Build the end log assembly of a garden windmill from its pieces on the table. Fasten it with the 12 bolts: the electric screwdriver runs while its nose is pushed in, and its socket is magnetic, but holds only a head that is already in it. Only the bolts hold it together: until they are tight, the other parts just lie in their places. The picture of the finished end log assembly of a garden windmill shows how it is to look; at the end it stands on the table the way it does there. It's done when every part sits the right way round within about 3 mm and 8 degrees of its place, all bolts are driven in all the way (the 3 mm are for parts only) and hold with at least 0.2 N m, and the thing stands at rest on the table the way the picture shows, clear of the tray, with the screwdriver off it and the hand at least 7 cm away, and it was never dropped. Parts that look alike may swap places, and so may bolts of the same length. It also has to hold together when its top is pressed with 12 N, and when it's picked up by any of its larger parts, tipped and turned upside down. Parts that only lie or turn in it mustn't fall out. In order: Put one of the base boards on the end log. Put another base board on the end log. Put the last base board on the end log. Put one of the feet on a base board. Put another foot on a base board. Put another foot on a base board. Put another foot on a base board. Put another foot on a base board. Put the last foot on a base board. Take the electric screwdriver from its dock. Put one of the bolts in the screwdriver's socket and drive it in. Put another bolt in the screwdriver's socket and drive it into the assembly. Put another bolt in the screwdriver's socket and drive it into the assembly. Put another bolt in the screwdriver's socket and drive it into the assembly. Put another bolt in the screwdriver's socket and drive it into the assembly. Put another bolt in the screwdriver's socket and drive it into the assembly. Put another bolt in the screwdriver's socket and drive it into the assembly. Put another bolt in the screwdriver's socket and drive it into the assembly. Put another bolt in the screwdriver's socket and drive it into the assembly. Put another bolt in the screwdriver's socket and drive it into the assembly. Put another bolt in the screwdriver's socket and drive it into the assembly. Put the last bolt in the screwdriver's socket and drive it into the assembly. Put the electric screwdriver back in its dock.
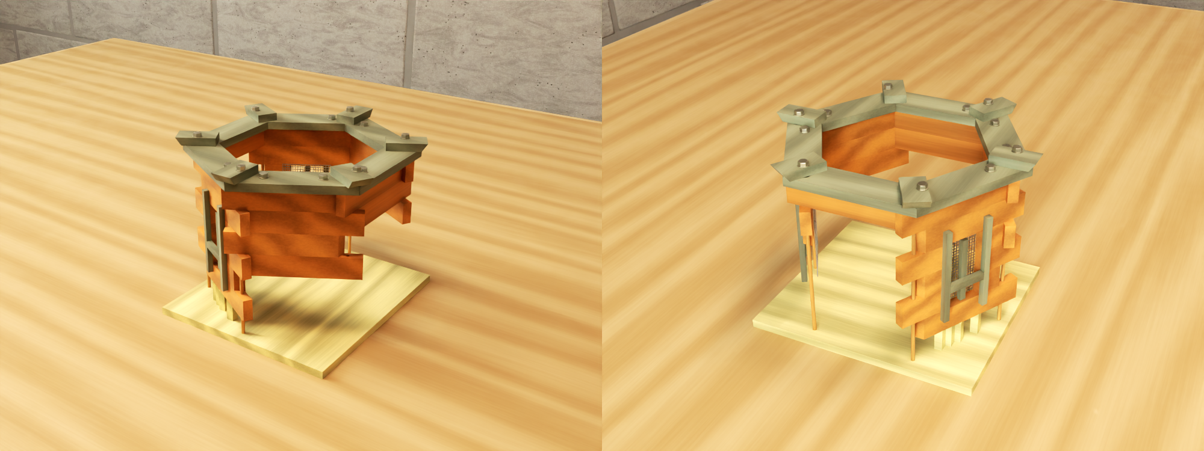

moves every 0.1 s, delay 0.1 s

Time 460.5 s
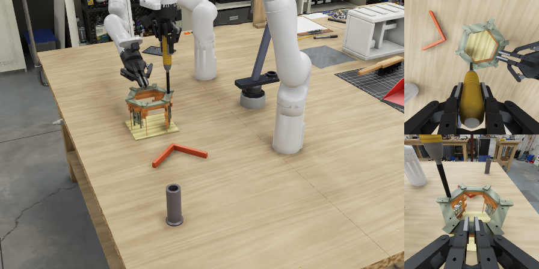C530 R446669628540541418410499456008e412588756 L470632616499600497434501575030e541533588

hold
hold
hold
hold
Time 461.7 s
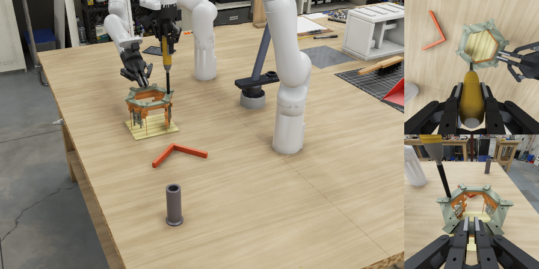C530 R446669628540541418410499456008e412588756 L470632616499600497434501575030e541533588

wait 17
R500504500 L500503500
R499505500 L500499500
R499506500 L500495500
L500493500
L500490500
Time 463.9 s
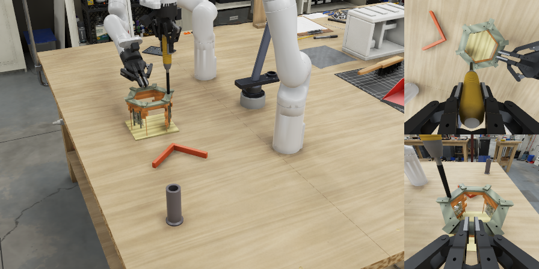C530 R446669628540540418410499456008e412589756 L470631616499600497434501575030e541533588

L501487500
R499503500 L501486499501500499500
R500497500 L500479500
R498493503 L498474501502500500500
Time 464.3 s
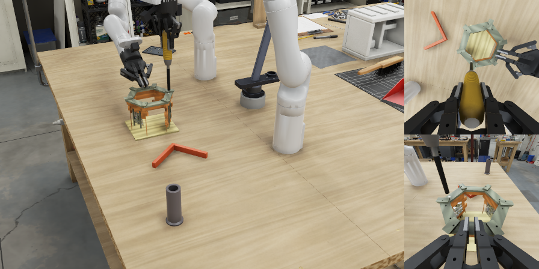C530 R446669628540540418410500456008e412589756 L470627616499600498434501575030e542533588

R496491508 L495475504
R492492516 L489480509
R489489525 L481487516501500499500
R486486535501500500500 L475493520
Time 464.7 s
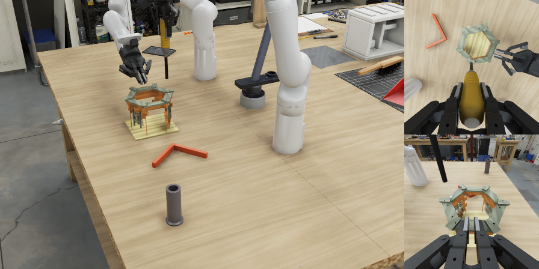C530 R445666632540541418410499456008e415584758 L468617618499600500434499575030e541533588

R486487546504500499500 L472496522
R488490552508501498500e539459515 L470497523
R491493555512502498500 L468499524
R495497555514503497500 L468500524
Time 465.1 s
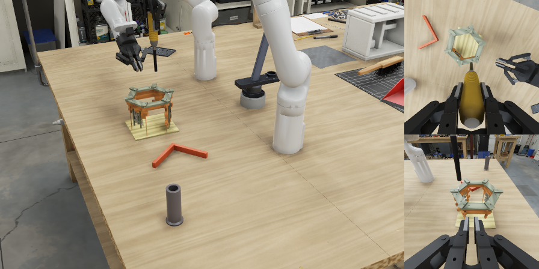C530 R439661650539546420410503457008e429570767 L457615627500600501434499575030e528539594

R498500555516503497500 L470500523
R500501555517503497500 L474500519
R501501556517504497500 L481500514
R500502557517505498500 L489500510
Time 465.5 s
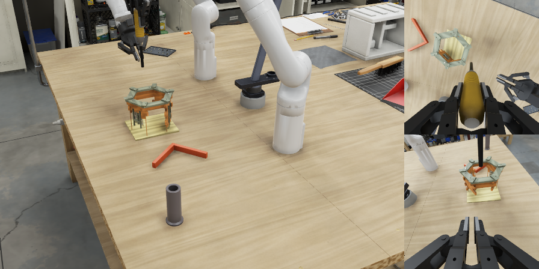C530 R438660673537561430408515464008e447553767 L444615637500600501434500575030e514549602

R501502557517505498500
R501504557517505498500
R501506557517505499500
R502506557517505499500
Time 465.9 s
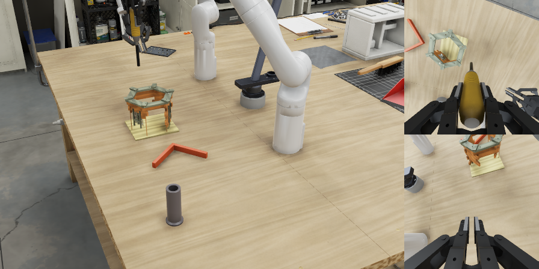C530 R439661698533575443406524477008e462543762 L441615639500600501434499575030e510552605

R502505557517506499500
R502506556517506500500
R503507556517507500500 L500499500
R504509556517507501500
